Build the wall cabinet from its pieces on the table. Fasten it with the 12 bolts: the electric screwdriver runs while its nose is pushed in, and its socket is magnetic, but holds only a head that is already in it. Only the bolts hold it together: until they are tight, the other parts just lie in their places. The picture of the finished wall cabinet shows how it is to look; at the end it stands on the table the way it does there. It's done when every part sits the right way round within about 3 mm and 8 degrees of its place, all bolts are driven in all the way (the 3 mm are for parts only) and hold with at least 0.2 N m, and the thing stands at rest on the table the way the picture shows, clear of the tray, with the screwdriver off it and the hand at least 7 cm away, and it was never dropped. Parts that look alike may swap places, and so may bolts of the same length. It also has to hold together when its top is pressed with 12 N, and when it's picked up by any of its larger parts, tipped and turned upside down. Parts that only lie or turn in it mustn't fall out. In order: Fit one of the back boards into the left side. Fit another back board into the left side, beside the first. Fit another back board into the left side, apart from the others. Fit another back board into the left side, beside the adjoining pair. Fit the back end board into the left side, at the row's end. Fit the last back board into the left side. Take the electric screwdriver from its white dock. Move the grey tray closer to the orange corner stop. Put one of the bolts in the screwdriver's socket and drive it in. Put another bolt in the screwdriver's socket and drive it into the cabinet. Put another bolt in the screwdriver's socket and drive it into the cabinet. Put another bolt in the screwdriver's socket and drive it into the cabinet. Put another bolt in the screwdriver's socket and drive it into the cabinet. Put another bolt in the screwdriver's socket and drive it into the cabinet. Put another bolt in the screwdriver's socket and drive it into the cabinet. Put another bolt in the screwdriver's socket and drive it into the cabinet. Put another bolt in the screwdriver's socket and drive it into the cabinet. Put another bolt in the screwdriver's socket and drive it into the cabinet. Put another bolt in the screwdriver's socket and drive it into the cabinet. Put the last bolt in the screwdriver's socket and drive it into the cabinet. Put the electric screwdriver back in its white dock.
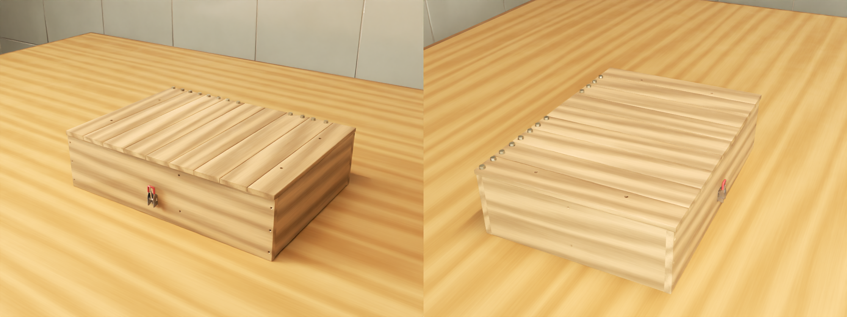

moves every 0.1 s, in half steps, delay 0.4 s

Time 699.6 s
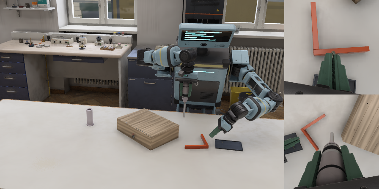C522 R561654620499600497404500527032e508616674 L597710614437575518524497597002e693676650

L428470510508500537500
L447482511504500524500
L463492508502500514500
L479498506
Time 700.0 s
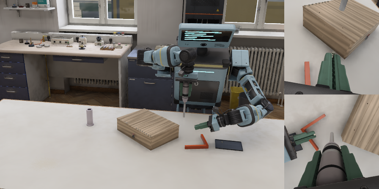C522 R561654620499600497404500527032e508616674 L575698616410536525526499597002e681688653

L487500504501500502500
hold
hold
hold
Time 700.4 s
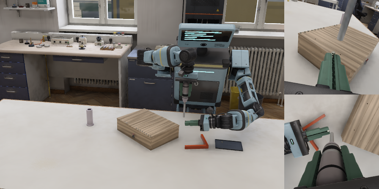C522 R561654620499600497404500527032e508616674 L563694618405516526526500596002e671694656

hold
hold
hold
hold
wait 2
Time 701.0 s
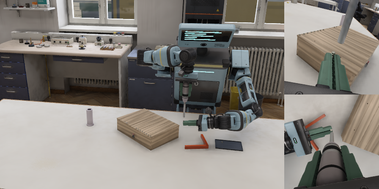C522 R561654620500600497404500527032e508616674 L561694618405515526526500596002e670694656

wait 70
R499504498
R499512496
R498518494
R500520494
R501516496
R499512498
R500508500
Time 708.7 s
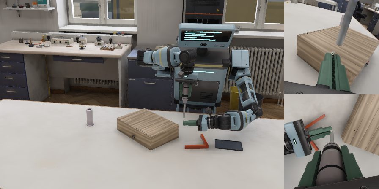C522 R561655619500600497404500527032e508617674 L561694618405515526526500596002e670694656

R502510499
R504510499
R502510499
R502508499
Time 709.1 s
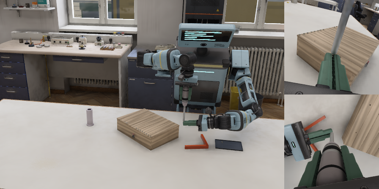C522 R561659618500600497404500527032e508618673 L561694618405515526526500596002e670694656

hold
hold
hold
R500502500
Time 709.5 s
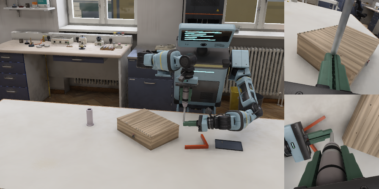C522 R561660618499600497404500527032e508619673 L561695618405516526526500597002e670694656

R500498500
R500498500499500498500
hold
hold
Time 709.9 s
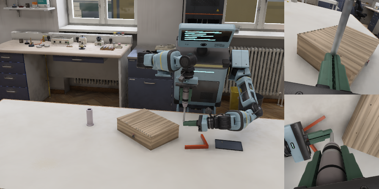C522 R561660618499600498404500527032e508619673 L561694618405516526526500596002e670694656

hold
hold
hold
hold
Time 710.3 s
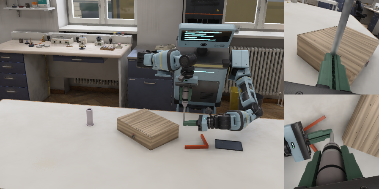C522 R561659618499600498404500527032e508619673 L561694618405516526526500596002e670694656

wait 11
L500498500500500500514
L500498500500500500511
hold
hold
hold
hold
hold
